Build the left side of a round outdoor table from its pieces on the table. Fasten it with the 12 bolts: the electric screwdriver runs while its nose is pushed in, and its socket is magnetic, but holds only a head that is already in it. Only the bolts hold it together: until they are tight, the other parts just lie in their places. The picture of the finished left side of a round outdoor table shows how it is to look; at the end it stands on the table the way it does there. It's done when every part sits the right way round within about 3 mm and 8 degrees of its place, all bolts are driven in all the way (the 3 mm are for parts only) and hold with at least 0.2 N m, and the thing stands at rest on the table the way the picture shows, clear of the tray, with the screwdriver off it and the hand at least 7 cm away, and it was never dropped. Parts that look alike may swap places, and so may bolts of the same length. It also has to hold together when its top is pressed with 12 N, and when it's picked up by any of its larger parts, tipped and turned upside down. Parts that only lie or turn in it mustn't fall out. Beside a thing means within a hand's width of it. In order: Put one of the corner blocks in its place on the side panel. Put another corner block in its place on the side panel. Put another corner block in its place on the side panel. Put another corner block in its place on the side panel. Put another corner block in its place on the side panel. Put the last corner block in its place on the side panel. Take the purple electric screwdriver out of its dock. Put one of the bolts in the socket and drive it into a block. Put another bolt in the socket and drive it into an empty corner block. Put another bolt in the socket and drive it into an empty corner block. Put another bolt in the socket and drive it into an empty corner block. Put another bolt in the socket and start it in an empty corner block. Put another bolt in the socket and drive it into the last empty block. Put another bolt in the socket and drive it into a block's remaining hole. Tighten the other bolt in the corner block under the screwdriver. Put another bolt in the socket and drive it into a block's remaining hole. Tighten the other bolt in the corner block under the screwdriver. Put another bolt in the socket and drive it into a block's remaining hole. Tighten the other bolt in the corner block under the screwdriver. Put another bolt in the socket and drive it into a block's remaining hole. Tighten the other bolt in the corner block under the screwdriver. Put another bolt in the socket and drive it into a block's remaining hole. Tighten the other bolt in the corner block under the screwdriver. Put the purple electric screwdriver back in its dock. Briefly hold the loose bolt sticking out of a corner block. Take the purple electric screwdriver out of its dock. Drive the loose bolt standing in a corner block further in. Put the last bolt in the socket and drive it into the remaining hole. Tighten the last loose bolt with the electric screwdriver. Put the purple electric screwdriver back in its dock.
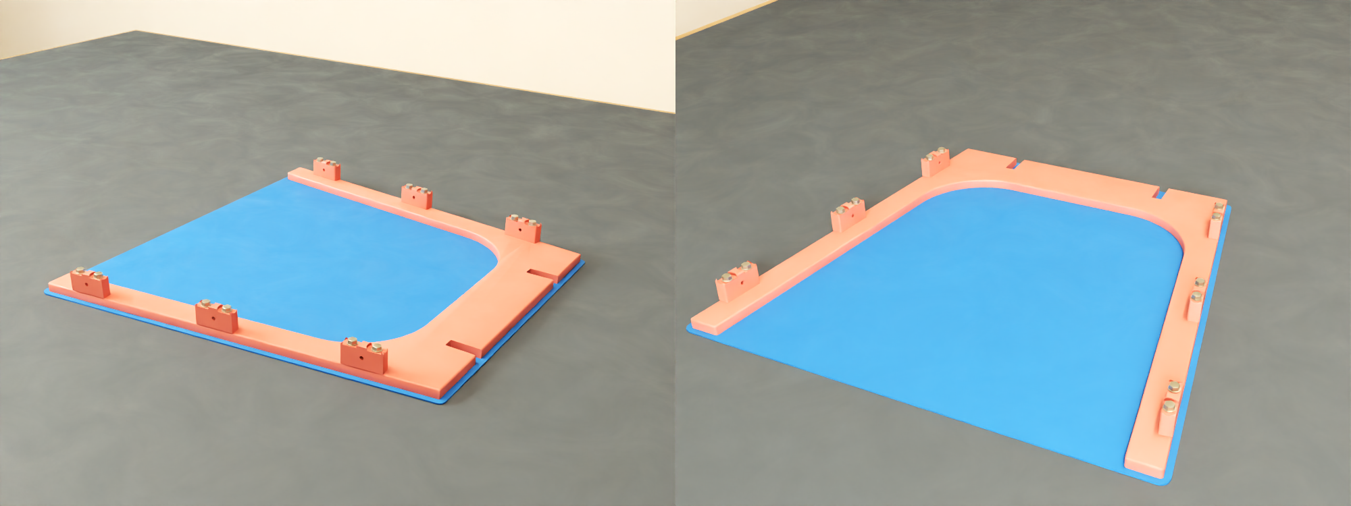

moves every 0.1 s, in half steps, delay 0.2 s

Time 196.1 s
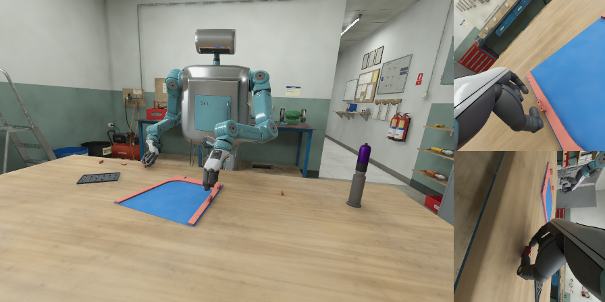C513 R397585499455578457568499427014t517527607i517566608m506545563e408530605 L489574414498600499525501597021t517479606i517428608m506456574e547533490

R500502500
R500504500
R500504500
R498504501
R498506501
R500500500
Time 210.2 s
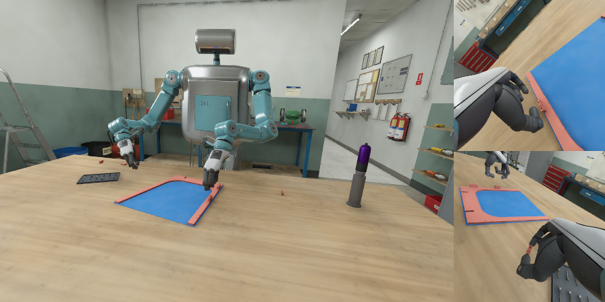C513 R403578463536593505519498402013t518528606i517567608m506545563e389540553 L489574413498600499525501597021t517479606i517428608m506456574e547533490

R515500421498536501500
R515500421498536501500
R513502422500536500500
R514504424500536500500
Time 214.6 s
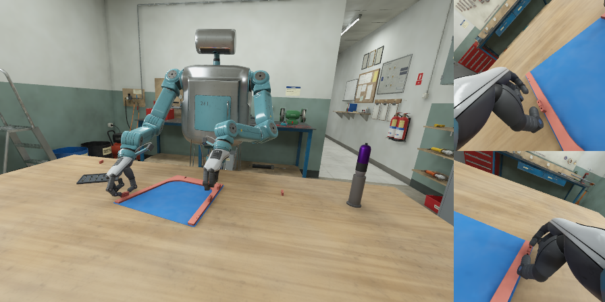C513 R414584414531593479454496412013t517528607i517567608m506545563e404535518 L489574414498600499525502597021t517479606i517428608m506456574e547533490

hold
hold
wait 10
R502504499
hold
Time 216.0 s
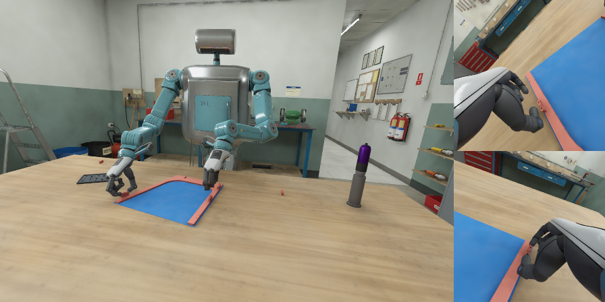C513 R414584414531593480454496412013t517528606i517567608m506545563e404535518 L489574414498600499525501597021t517479606i517428608m506456574e547533490

R500500500
hold
hold
hold
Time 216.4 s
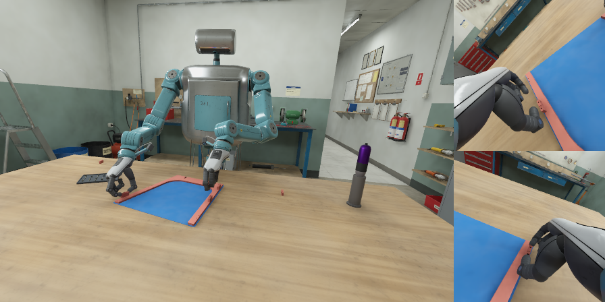C513 R414585414531593480454496411013t517528607i517567608m506545563e405535518 L489574414498600499525501597021t517479606i517428608m506456574e547533490

hold
hold
hold
hold
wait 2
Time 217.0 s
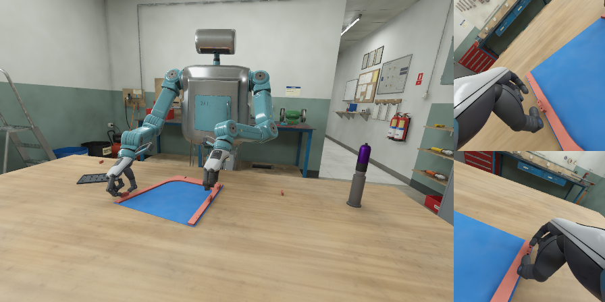C513 R414585414531593480454496412013t517528607i517567608m506545563e405535518 L489574414498600499525501597021t517479606i517428608m506456574e547533490

hold
Rt500506497
hold
hold
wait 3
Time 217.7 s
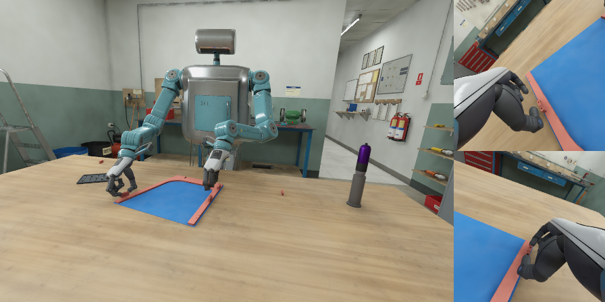C513 R414585414531593480454496412013t517528606i517567608m506545563e405535518 L489574414498600499525501597021t517479606i517428608m506456574e547533490

hold
Rt500504499i500496499
Rt500501500i500499500
Rt500499500i500501500
Rt500498500i500502500
Rt500497500i500503500
Rt500497500i500503500
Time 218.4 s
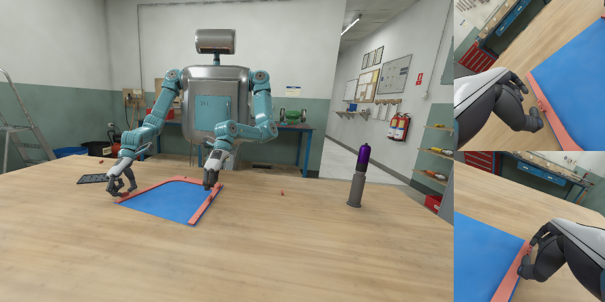C513 R414584414531593479454496412015t517527607i517568608m506545563e405535518 L489574414498600499525501597021t517479606i517428608m506456574e547533490

Rt500496500i500503500m500499504
Rm500498507
R502500499m500498508
Rm500500506
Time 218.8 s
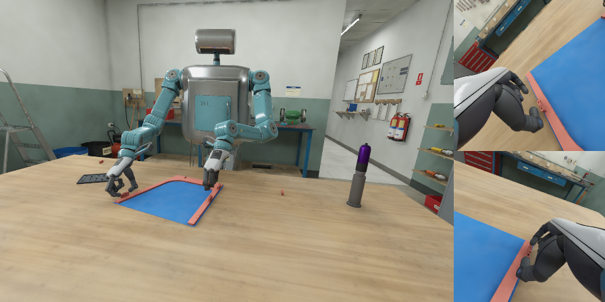C513 R414584414531593480454496412020t517523607i517571608m506544566e405535518 L489574414498600499525501597021t517479606i517428608m506456574e547533490

Rm500501505
hold
Rm500500502
hold
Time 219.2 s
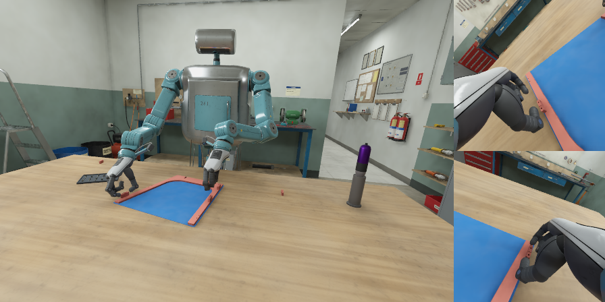C513 R414585414531593480454496412021t517522607i517572608m506544574e405535518 L489574414498600499525501597021t517479606i517428608m506456574e547533490

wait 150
R498498501
R498494501
R499484503
R497466503
R493454505
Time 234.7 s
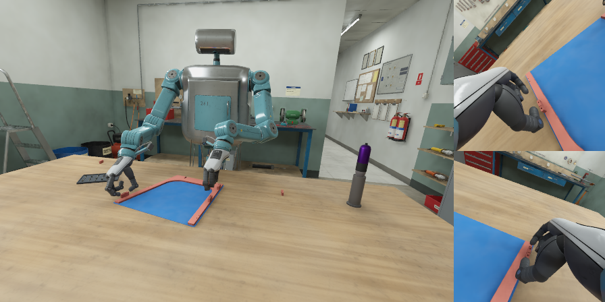C513 R414583414531593479454496412021t517522607i517572608m506544574e404535518 L489574414498600499525501597021t517479606i517428608m506456574e547533490

R493456503
R495466502
R498480501
hold
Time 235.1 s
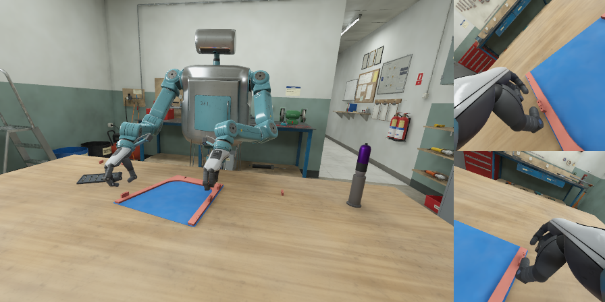C513 R413574415531593479454496412021t517522607i517572608m506544574e402534519 L489574414498600499525501597021t517479606i517428608m506456574e547533490

R500500500
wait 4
B494504500
B484513500
B472522500
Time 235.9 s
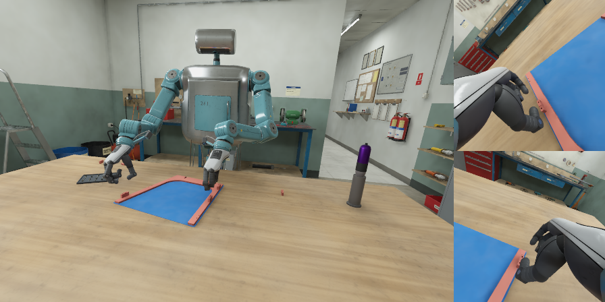C513 R413573415531593480454496412021t517522607i517572608m506544574e402534520 L489574414498600499525501597021t517479606i517428608m506456574e548533491

B462528500
B457532499
B456534499
B458533500
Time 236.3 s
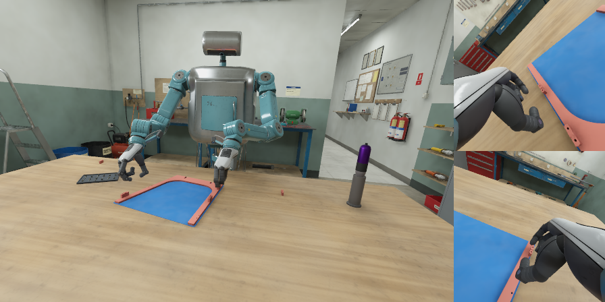C513 R425573427531593480454496411021t517522607i517572608m506544574e416534533 L502574425498600499525501597021t517479606i517428608m506456574e562533504

B464528500
B473520500
B485511500
hold
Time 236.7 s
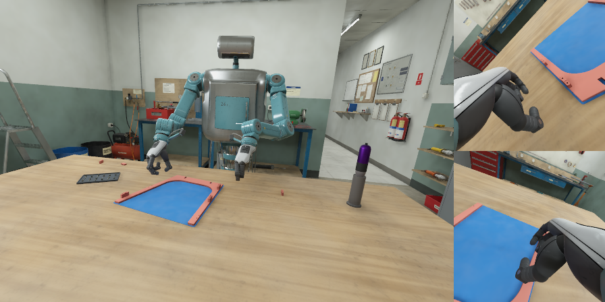C513 R442573442531593479453496412021t517522607i517572608m506544574e432534547 L519574441497600499525502597021t517479606i517428608m506456574e577533518

hold
hold
hold
hold
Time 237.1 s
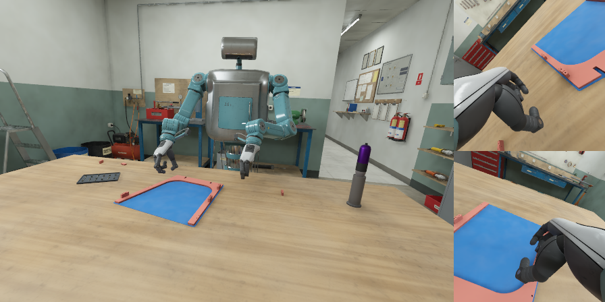C513 R444573443531593480453496412021t517522607i517572608m506544574e433534548 L520574442498600499525501597021t517479606i517428608m506456574e578533519

hold
hold
hold
hold
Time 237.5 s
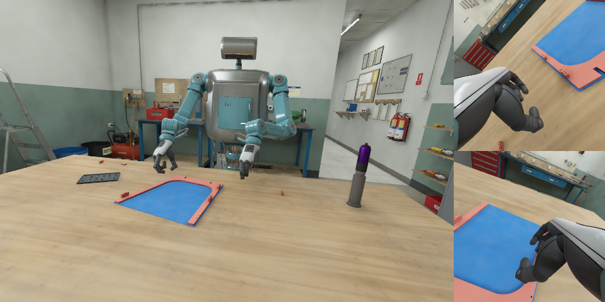C513 R444573444531593479453496412021t517522607i517572608m506544574e433534548 L520574442498600499525501597021t517479606i517428608m506456574e578533519

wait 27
R497500503500502500500
R491500509497506499500
R483502516495510498500
R475504527493516499500
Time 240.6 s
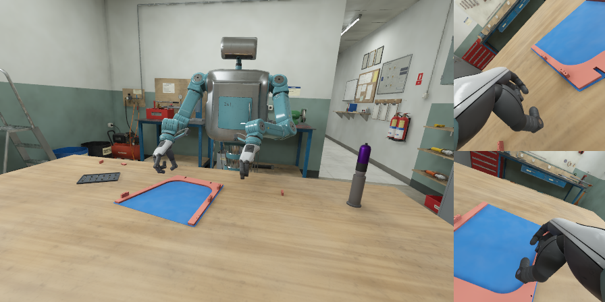C513 R443573444531593478452496413021t517522607i517572608m506544574e433535549 L520574442498600499525501597021t517479606i517428608m506456574e578533519

R464504538492524497500
R455502546489530496500
R450502551487534495500
R447502554485534496500
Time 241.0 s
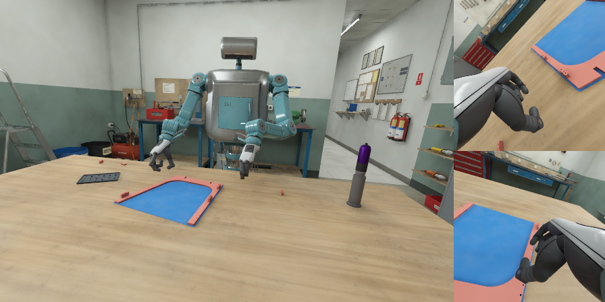C513 R435574452529590467438492422021t517522607i517572608m506544574e433540559 L520574442498600499525501597021t517479606i517428608m506456574e578533519

R447502554485534496500
R449502553488534497500
R452502554488536497500e522516554
R454502553487536495500e508510553
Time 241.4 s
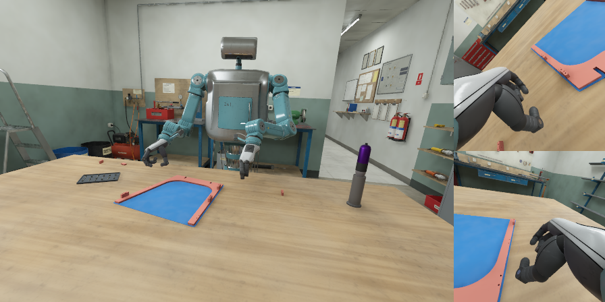C513 R424574463521585452420487442021t517522607i517572608m506544574e437546573 L520574442498600499525501597021t517479606i517428608m506456574e578533519

R454502553487534495500e507506551
R450504555488534497500e504504549
R448504556488534497500
R447502554487536495500e513504540
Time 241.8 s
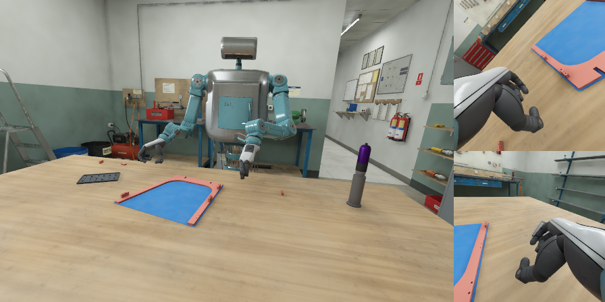C513 R413574474510579439407485466021t517522607i517572608m506544574e438547585 L520574442498600499525501597021t517479606i517428608m506456574e578533519

R449500553487536495500e507500536
R451500552486534498500e504498533
R450502551486534498500e504498529
R449502549487536495500e500498524
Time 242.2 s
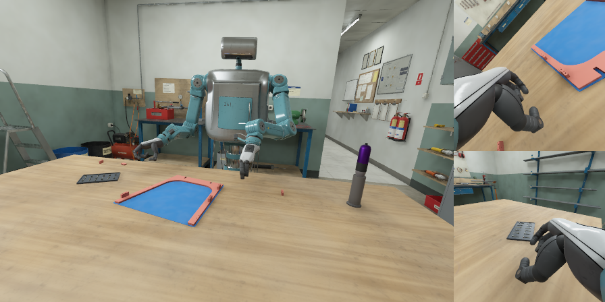C513 R401574485495572431401486492021t517522607i517572608m506544574e440547593 L520574442498600499525501597021t517479606i517428608m506456574e578533519

R449502549487536495500e497498519
R449504549487534495500
R451506548487534495500e503498512
R454510549487536495500e498498510
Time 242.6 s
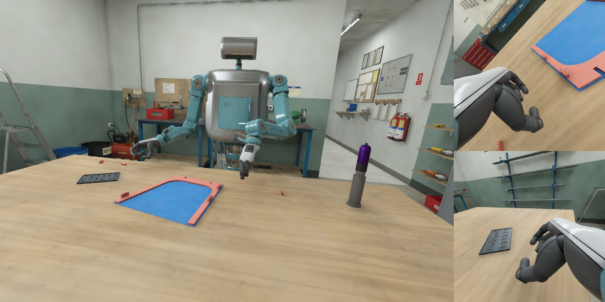C513 R389574496479565427402491519021t517522607i517572608m506544574e441547597 L520574442498600499525501597021t517479606i517428608m506456574e578533519

R454514549488534497500
R460516542490530498500e500498504
R469514533492524497500e489496505
R477510523495516498500
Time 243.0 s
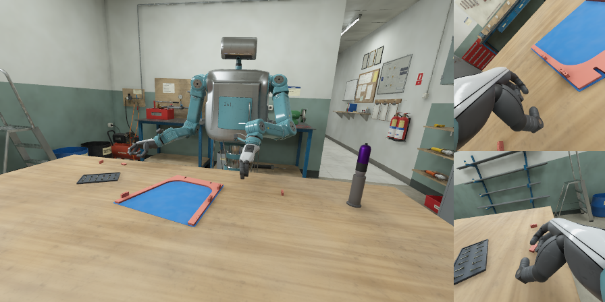C513 R379576506464559428410497543021t517522607i517572608m506544574e441547599 L520574442498600499525501597021t517479606i517428608m506456574e578533519

R486506513496510500500
R493502505
hold
hold
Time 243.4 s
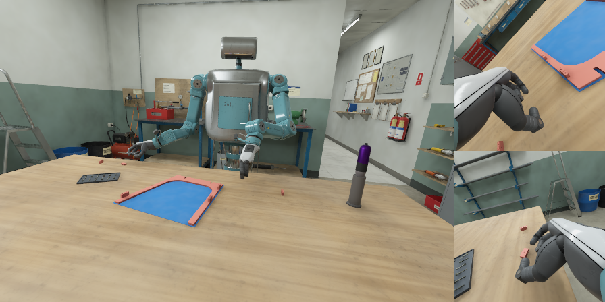C513 R376577510458557429414499551021t517522607i517572608m506544574e440546600 L520574442498600499525501597021t517479606i517428608m506456574e578533519

hold
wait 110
R500492500
R500470500
R502450499
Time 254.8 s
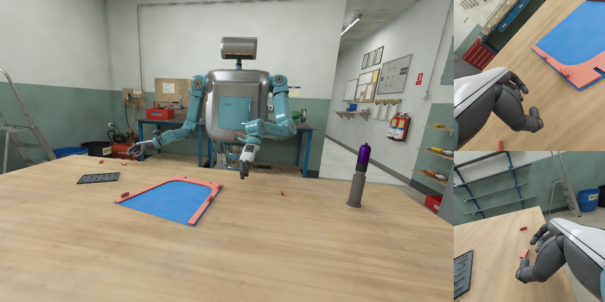C513 R376577510458557429414499550021t517522607i517572608m506544574e440546600 L520574442498600499525501597021t517479606i517428608m506456574e578533519

R502442499e488496503
R503450501
R501472502
hold
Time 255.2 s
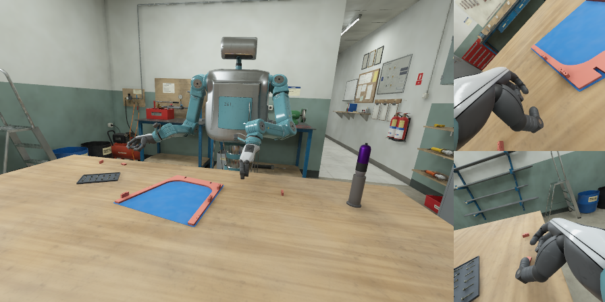C513 R376566510458557429414499550021t517522607i517572608m506544574e439546600 L520574442498600499525502597021t517479606i517428608m506456574e578533519

hold
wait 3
B500497501
B501489505
B503478511
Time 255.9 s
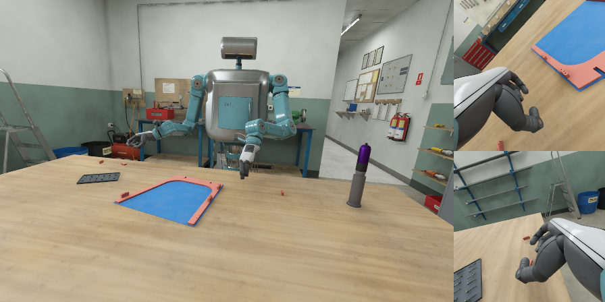C513 R376565510458557429414499550021t517522607i517572608m506544574e438546600 L520574442498600499525501597021t517479606i517428608m506456574e578533519

B504467517
B505457522
B506449526
B508443528
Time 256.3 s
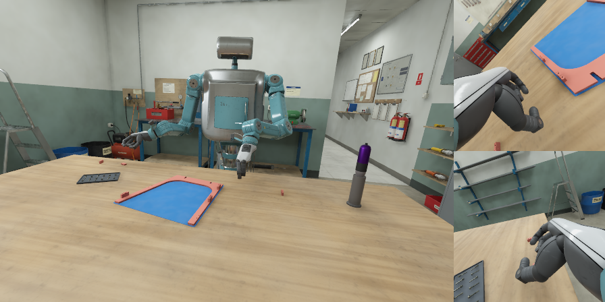C513 R368565505461557428412499547021t517522607i517572608m506544574e424546597 L515574443497600499521501598021t517479606i517428608m506456574e567533523

B508439530
B508438532
B508438532
B508441530
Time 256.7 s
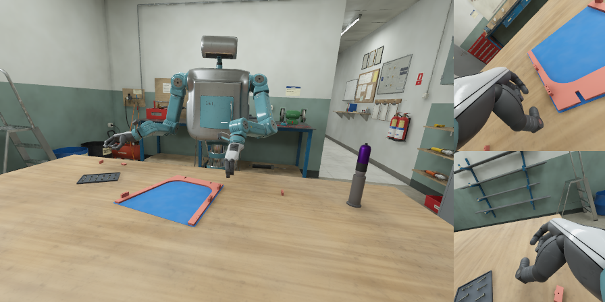C513 R350565492468557425408499539021t517522607i517572608m506544574e397546589 L502574444498600499512501599021t517479606i517428608m506456574e547533529

B507446527
B506453523
B505461519
B504471515
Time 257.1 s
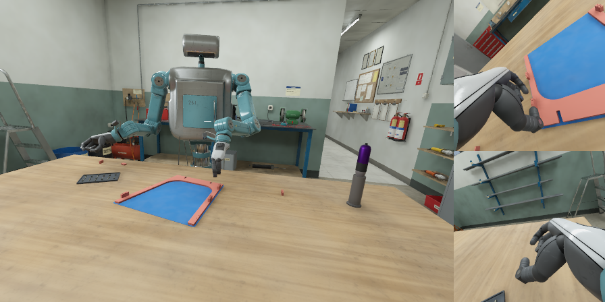C513 R334565478475557422405499530021t517522607i517572608m506544574e372546579 L489574444498600499503501600021t517479606i517428608m506456574e527533532

B502483510
B501494504
R504496500500500500500
R502498499
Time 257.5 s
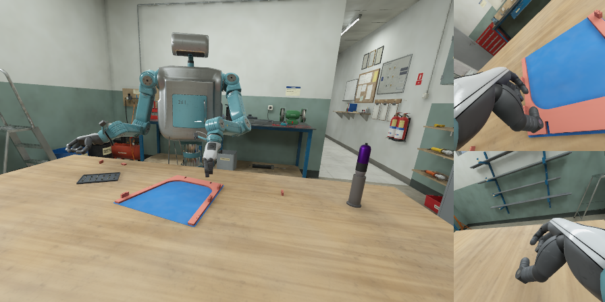C513 R327565472478557421404499526021t517522607i517572608m506544574e364546575 L484574444498600499499501600021t517479606i517428608m506456574e520533533

hold
hold
hold
hold
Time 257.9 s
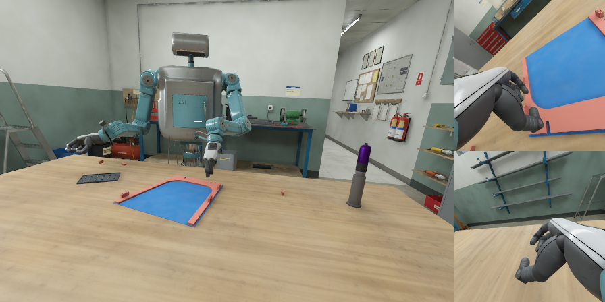C513 R328565472478557421404499526021t517522607i517572608m506544574e364546575 L484574444498600498499501600021t517479606i517428608m506456574e520533533

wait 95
R501500497
R503498492498496501500
R507496482497488503500
R509494472496482506500
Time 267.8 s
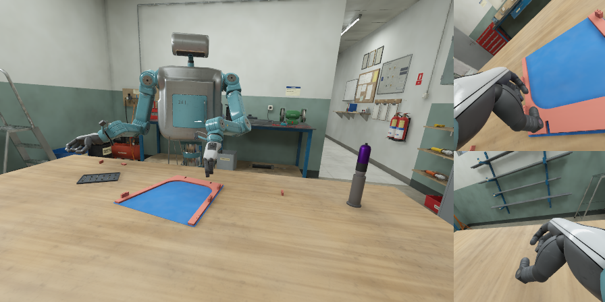C513 R328565471479557420403499525021t517522607i517572608m506544574e364546575 L484574444498600498499501600021t517479606i517428608m506456574e520533533

R515492460495478509500
R520490452493472510500
R526488445493464510500e479494487
R533486442492458512500
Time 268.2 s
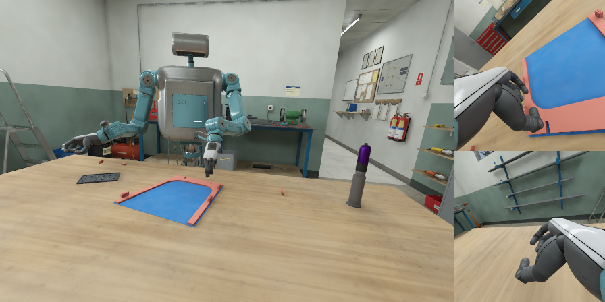C513 R331563462489553416401494509021t517522607i517572608m506544574e360545573 L484574444498600498499501600021t517479606i517428608m506456574e520533533

R541484440489454516500
R548484441489450516500
R554484445489448516500e466486482
R558484453488444516500
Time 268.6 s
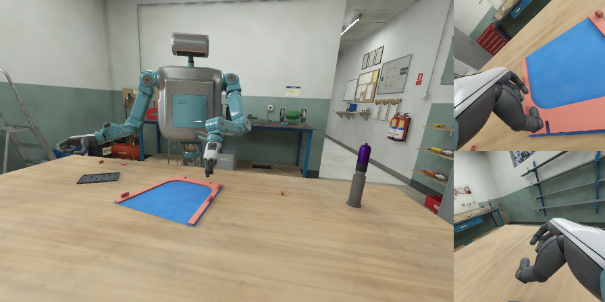C513 R341560449512547413404483477021t517522607i517572608m506544574e354543569 L484574444498600498499501600021t517479606i517428608m506456574e520533533

R564484461486440517500
R564486472487438519500
R563488483487436519500
R558488498486436517500
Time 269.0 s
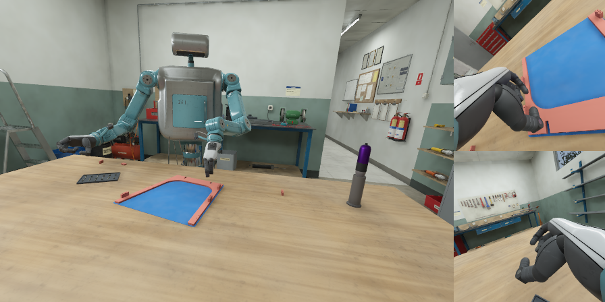C513 R355556441542543420425467442021t517522607i517572608m506544574e346538565 L484574444498600498499501600021t517479606i517428608m506456574e520533533

R556490512486436517500
R553492525487434515500e458466475
R547494536489434514500
R540498546489434514500
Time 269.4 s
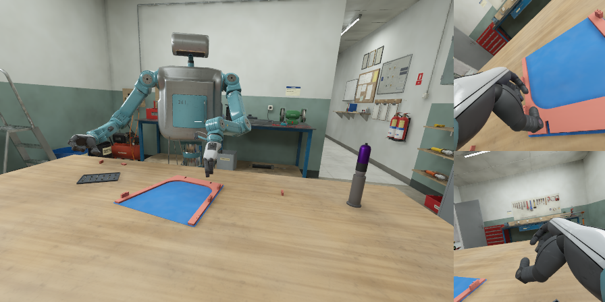C513 R369554443570543443464453420021t517522607i517572608m506544574e338533560 L484574444498600498499502600021t517479606i517428608m506456574e520533533

R534502557493434514500
R524506568497434512500
R514512575501434513500e469456464
R505518581508434514500
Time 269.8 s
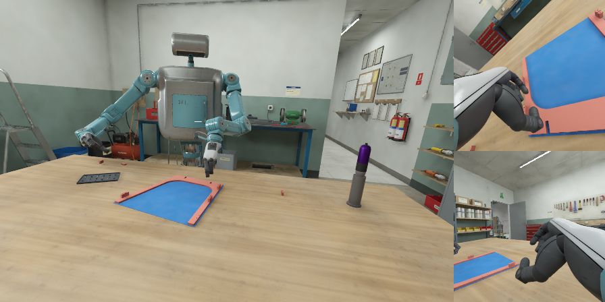C513 R377555457584549478509446416021t517522607i517572608m506544574e330525554 L484574444498600498499501600021t517479606i517428608m506456574e520533533

R496526585516436517500
R487534584523440518500e484462459
R478534578527446521500
R467530569529454522500
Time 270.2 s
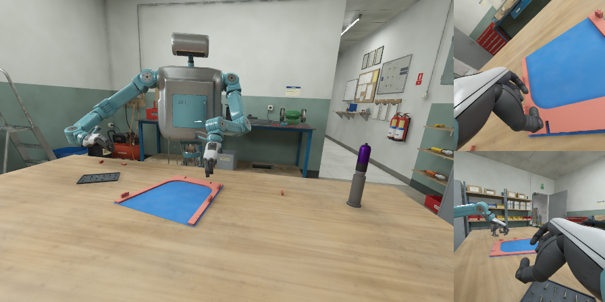C513 R376560476579558521551458425021t517522607i517572608m506544574e325516546 L484574444498600498499501600021t517479606i517428608m506456574e520533533

R460522564529462522500e492470473
R455516557527468521500
R454510549523474518500
R461506539520480515500e496480486
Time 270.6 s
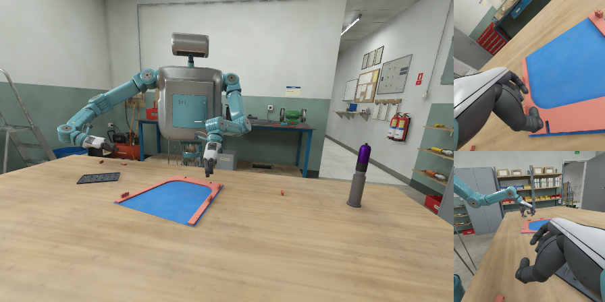C513 R367566491559561554576482437021t517522607i517572608m506544574e324510541 L484574444498600498499502600021t517479606i517428608m506456574e520533533

R467502530517486514500
R474500520513490510500
R484500514509492505500
R493500505503496503500
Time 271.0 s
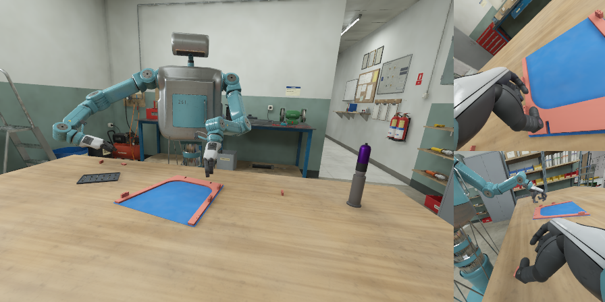C513 R359566499546558567584497445021t517522607i517572608m506544574e323507538 L484574444498600498499502600021t517479606i517428608m506456574e520533533

hold
hold
R500500500
hold
hold
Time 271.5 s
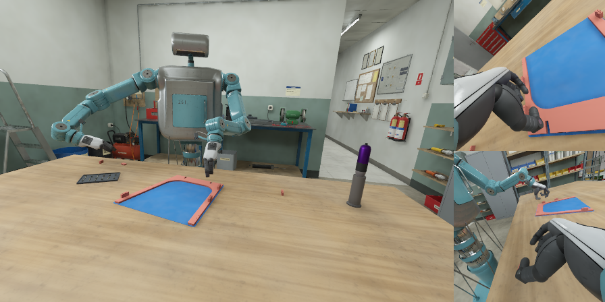C513 R358566499544558569585499447021t517522607i517572608m506544574e323507538 L484574444498600498499501600021t517479606i517428608m506456574e520533533

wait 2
R500516500
R502538499
R503550501
R503550501
R501534502
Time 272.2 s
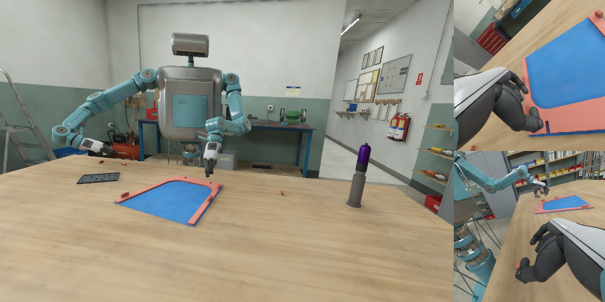C513 R359573499544557569584499446021t517522607i517572608m506544574e326511536 L484574444498600499499501600021t517479606i517428608m506456574e520533533

R501514502
hold
hold
hold
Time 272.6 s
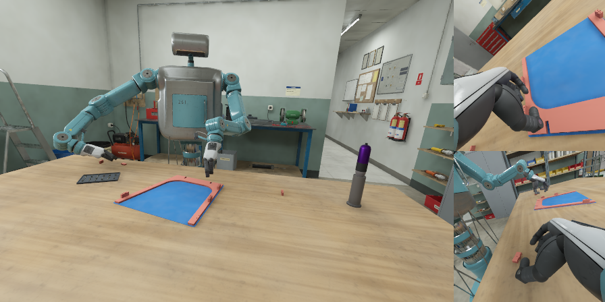C513 R359577500544558569585499447021t517522607i517572608m506544574e329514534 L484574444498600498499502600021t517479606i517428608m506456574e520533533

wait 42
R503502501
R507504506
R512508512
R520510520
R527516525500498500500
